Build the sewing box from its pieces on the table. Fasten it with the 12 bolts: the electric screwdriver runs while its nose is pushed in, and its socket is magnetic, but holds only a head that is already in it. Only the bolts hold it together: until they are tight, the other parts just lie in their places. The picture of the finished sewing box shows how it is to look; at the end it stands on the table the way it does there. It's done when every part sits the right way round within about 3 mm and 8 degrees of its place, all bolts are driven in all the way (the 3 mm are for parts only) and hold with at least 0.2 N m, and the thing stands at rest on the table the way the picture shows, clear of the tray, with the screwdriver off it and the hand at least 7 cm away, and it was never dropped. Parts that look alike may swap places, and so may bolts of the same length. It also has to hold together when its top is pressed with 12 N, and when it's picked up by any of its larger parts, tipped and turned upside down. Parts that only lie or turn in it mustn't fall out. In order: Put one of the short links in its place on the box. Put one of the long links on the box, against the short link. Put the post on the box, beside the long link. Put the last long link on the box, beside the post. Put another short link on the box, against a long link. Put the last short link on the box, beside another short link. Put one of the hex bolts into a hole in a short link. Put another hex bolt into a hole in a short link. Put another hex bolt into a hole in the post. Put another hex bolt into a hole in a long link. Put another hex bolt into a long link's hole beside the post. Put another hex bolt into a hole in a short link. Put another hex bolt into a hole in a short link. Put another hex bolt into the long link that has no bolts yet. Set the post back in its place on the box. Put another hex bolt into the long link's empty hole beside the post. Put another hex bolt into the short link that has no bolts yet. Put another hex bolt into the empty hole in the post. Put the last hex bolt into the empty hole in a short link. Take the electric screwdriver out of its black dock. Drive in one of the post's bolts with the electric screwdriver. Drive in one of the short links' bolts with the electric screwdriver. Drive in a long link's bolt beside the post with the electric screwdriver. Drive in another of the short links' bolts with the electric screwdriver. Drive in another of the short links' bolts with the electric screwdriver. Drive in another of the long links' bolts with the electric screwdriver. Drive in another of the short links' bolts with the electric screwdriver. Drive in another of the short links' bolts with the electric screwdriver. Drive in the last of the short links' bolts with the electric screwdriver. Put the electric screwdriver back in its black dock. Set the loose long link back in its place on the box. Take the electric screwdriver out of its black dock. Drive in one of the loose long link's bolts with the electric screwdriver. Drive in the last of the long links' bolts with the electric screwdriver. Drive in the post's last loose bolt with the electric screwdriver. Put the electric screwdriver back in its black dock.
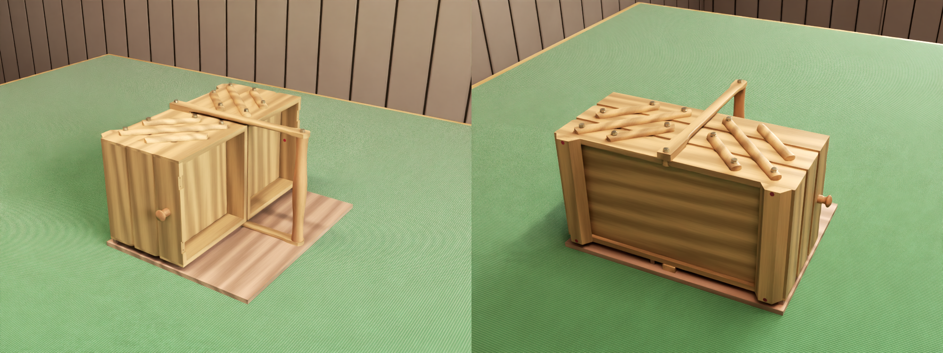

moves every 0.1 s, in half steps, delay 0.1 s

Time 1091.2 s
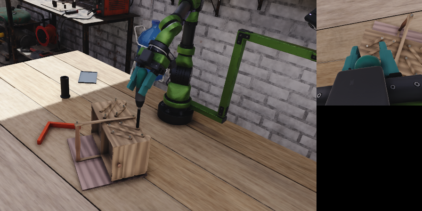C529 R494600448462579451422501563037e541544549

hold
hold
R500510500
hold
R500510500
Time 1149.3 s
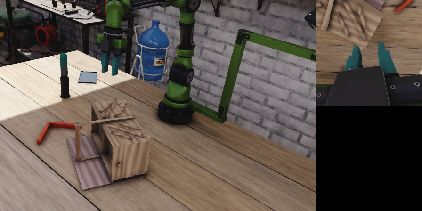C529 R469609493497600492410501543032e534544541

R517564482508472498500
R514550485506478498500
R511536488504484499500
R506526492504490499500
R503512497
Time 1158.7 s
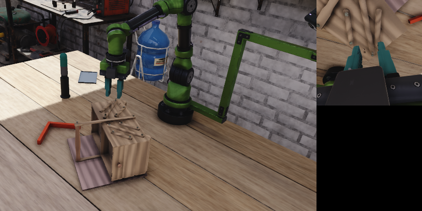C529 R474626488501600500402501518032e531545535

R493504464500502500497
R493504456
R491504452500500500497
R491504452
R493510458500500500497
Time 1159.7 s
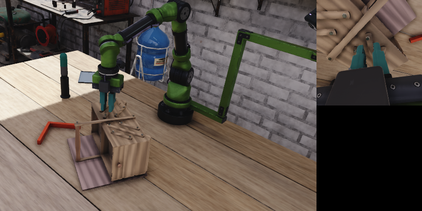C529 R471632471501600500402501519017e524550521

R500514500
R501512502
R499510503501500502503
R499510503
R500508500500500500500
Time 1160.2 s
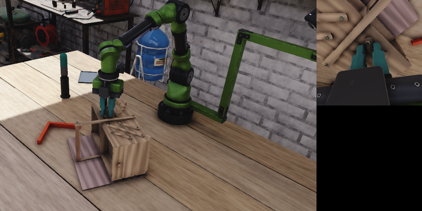C529 R471636471501600500402501519017e523550520

R500504500
R500500500500500500503
R498500501500500500497
hold
hold
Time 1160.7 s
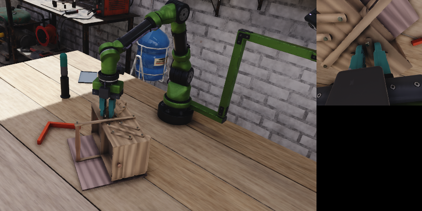C529 R470637471501600500402501519020e523551520

hold
hold
R500500500500500500497
hold
R502500499500500500497
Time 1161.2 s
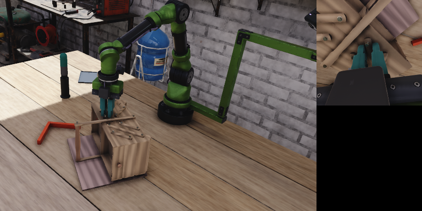C529 R470637471501600500402501519014e523551520

hold
R502502499500500500497
hold
hold
hold
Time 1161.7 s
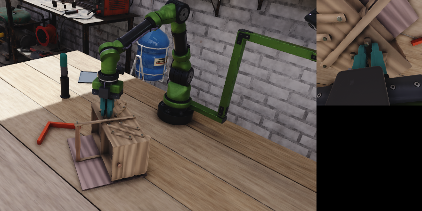C529 R470637471500600500402500519011e523551520

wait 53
R502500499499500498496
hold
R500498500
R499496498
R499494498
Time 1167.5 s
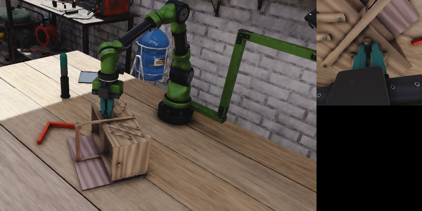C529 R470637471501600500402501519011e523551520

hold
R500498500501502502500
R500498500501504502500
R500498500500506500500
R500500500500508500500
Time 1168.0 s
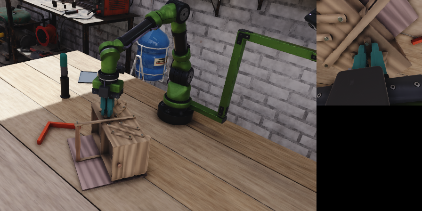C529 R470636471500600500402500521011e523550520

R500502500500510500500
R500502500500510500500
R500500500500510500500
R500500500500508500500
R500500500500506500500
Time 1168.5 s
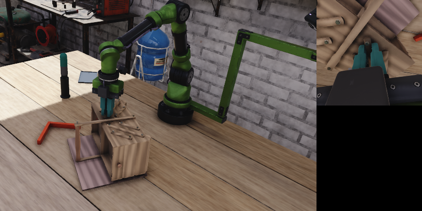C529 R471636471500600500404501530011e524550520

R502500499500506500500
R502500499500506500500
hold
R500500500500502500500
hold
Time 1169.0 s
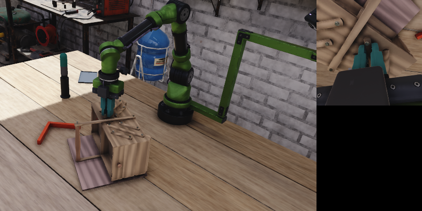C529 R471636471500600500406501534011e524550520

R500500500500502500500
hold
R500500500500502500500
hold
hold
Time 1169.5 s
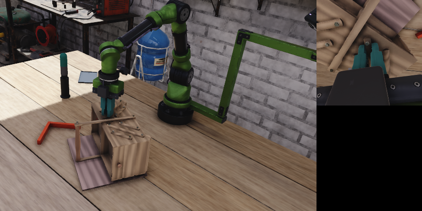C529 R471637471500600500406501535011e524550520

hold
hold
hold
hold
hold
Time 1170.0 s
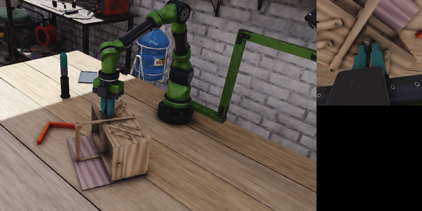C529 R471637471500600500406501535011e524550520

hold
hold
hold
hold
hold
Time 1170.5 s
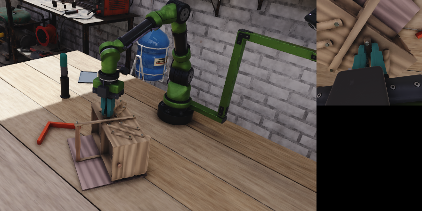C529 R471637471500600500406501535011e524550520

hold
hold
hold
hold
hold
hold
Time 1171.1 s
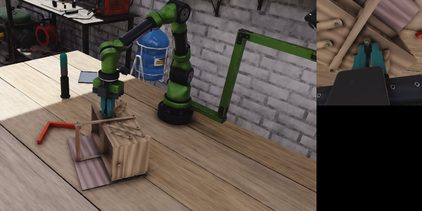C529 R471637471500600500406501535011e524550520

hold
hold
hold
hold
hold
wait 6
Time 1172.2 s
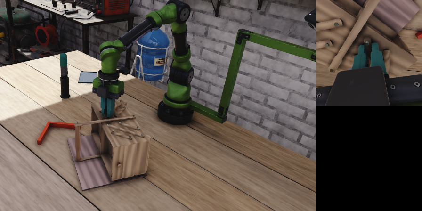C529 R471637471500600500406501535011e524550520

hold
hold
hold
hold
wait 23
R499500503
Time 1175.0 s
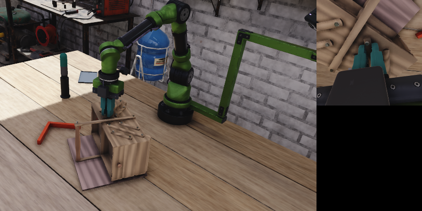C529 R471637471500600500406501535011e524550520

hold
R501500502
R500500500500498500500
hold
hold
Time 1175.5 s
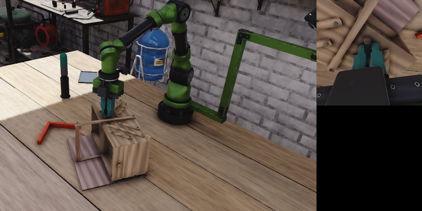C529 R471637471500600500406501535011e524550520

R499502498
hold
hold
R503500501
hold
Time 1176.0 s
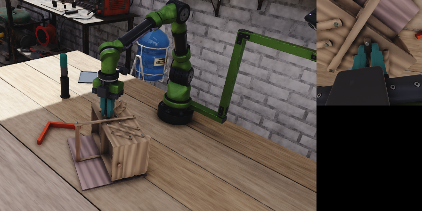C529 R471637471500600500406501535011e524551520

R500502500
hold
R500502500
R500504500
hold
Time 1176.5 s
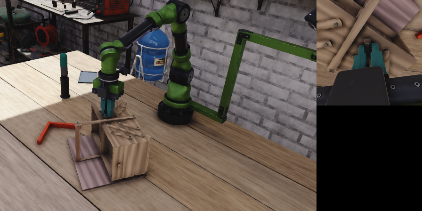C529 R471637471500600500406501535011e524550520

hold
hold
hold
hold
hold
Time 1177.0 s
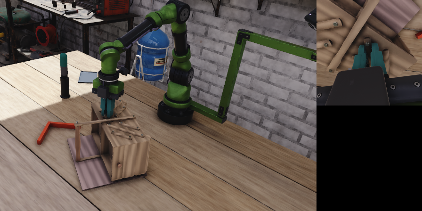C529 R471637471500600500406501535011e524550520

hold
hold
hold
hold
hold
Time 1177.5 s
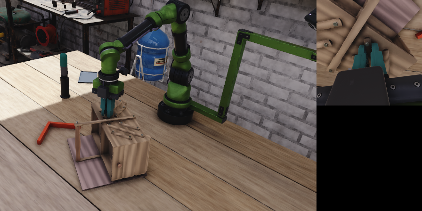C529 R471637471500600500406501535011e524550520

hold
hold
hold
hold
hold
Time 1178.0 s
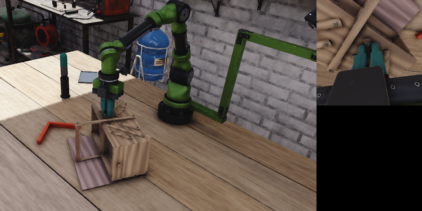C529 R471637471500600500406501535011e524550520

hold
hold
hold
hold
hold
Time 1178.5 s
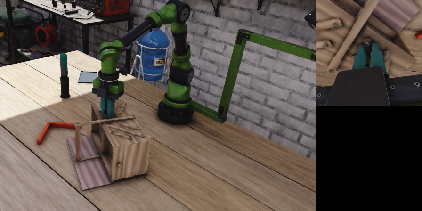C529 R471637471500600500406501535011e524550520

hold
hold
hold
hold
hold
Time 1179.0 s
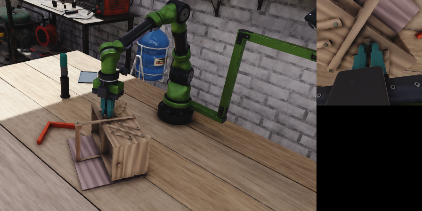C529 R471637471500600500406501535011e524551520

hold
hold
hold
hold
hold
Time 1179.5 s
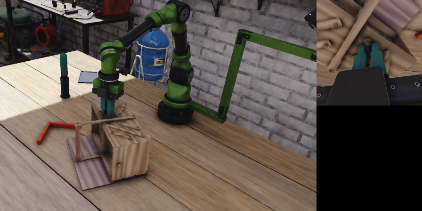C529 R471637471501600500406501535011e524551520

hold
hold
hold
hold
hold
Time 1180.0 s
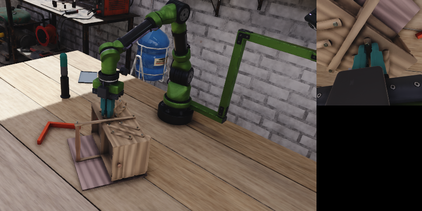C529 R471637471501600500406501535011e524551520

hold
hold
hold
hold
hold
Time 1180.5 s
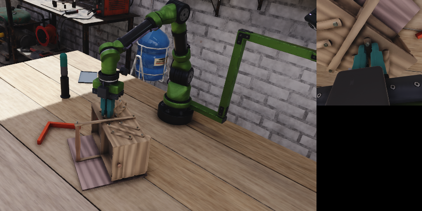C529 R471637471501600500406501535011e524551520

hold
hold
hold
hold
hold
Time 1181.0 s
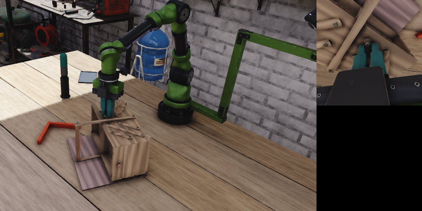C529 R471637471501600500406501535011e524551520

hold
hold
hold
hold
hold
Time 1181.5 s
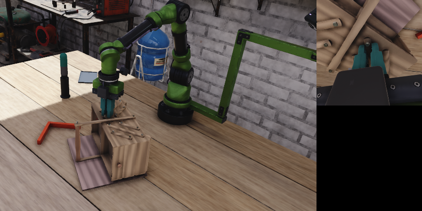C529 R471637471501600500406501535011e524551520

R502502499500500500515
R499500498500500500508
hold
hold
hold
hold
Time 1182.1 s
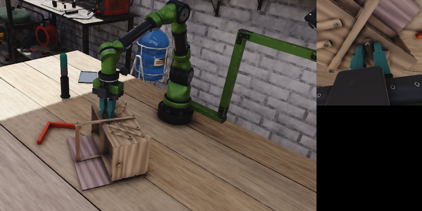C529 R471637471501600500406501535019e524551520

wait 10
R500498500
R500486500
R501472502500500500521
R502464508
R505460517
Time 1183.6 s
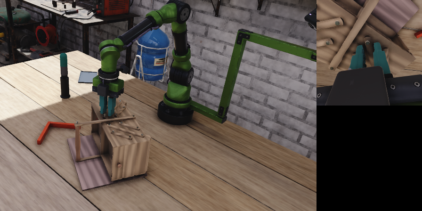C529 R471634471501600500406501535019e524550521

R513468536
R521480554
R522486558
R520490552
R516494539
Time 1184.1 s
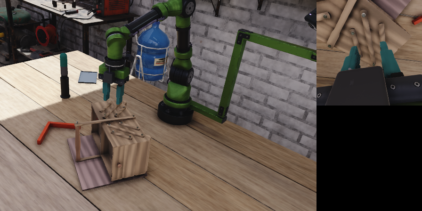C529 R474627481500600499406500535040e530546531

R510496526
R504498513
hold
hold
hold
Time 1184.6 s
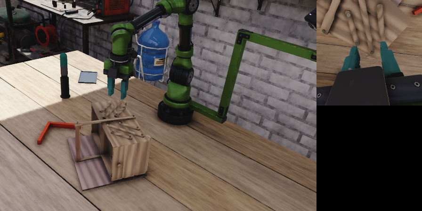C529 R477626487500600500406501535040e533545536

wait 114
R500500500500500500522
R494494508498502501500
R485484519496506501500
R472474538492512502500
R458464553487516506500
R449464566485520507500
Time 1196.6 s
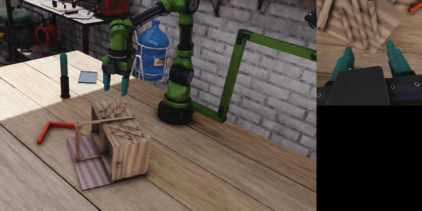C529 R474623492499600497408501539062e533545539

R445468572485522507500
R442476575486522509500
R438484578487522510500
R439488580485522511500
R439490580487522510500
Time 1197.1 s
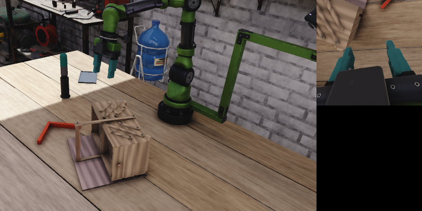C529 R459616511490598484417501556062e536544546

R439494580487522510500
R437500580487522512500
R435502581489522512500
R435500581489522512500
R435498581490522514500
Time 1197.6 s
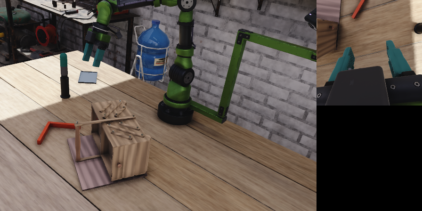C529 R442614532476594475430502571062e532544545

R436498583490522516500
R436498583490522516500e448512483
R435498581490524516500
R436500578490524516500
R436504577492522515500
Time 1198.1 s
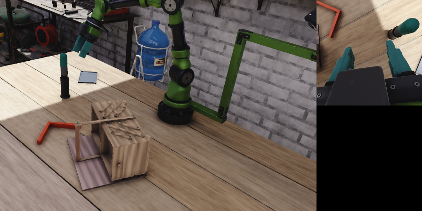C529 R424614554459587473446501584062e519547541

R446514563494520514500
R463524543494518514500
R480528523495514510500
R492526509498510507500
R500518500
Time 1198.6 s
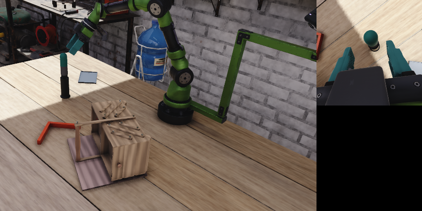C529 R412618568445580476461501592062e508551542

hold
hold
hold
R500500500
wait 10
R497504499500500500488
R488516495
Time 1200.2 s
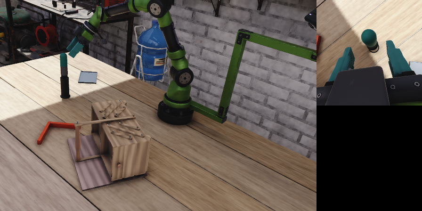C529 R412620568443579477463501593062e508551542

R479530492
R469540489
R467542487
R471540488
R476532491
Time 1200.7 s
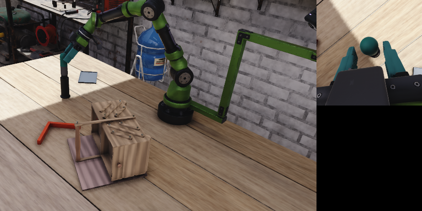C529 R406628566443579477463501593050e501555541

R477530493
R477528494e472520492
R481524493
R486518494
hold
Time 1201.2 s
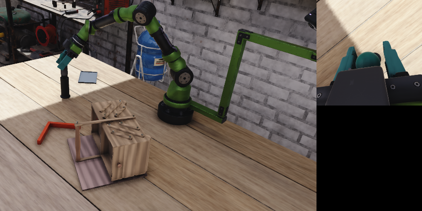C529 R400636564443579477463501593050e494560539

hold
R500498500498500501460
R500500500498500501460
R500500500500500500460
R500500500500500500460
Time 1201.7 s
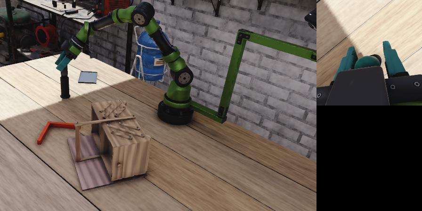C529 R399637564443579476463502593048e493561539

R500500500500500500490
R500500500500500500490
R500500500500500500490
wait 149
R500488500
R500472500
R498444501
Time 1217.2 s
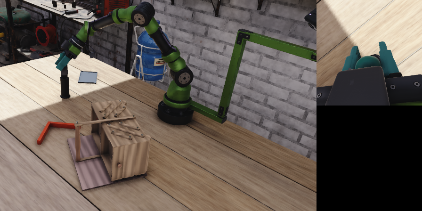C529 R399636564443579476463502593037e493561539

R498422501
R499416503
R499424503
R499440503
R500452500
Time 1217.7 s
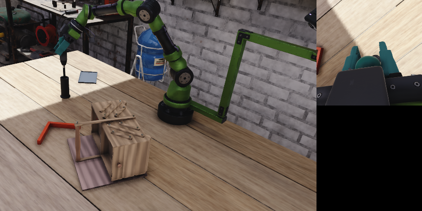C529 R399617564443579476463502593037e498557539

R505464496
R510468491500498500500
R522474476500496500500
R540480460500492500500
R556482445500488500500
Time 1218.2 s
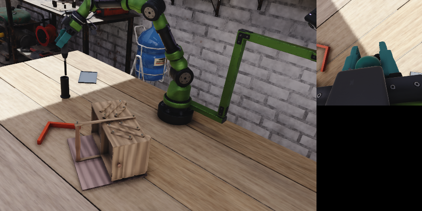C529 R403609560443579475461502592037e502554539

R566478437500486500500
R570476430500486500500
R572476427500486500500
R573476425499486498500
R574474427499486498500
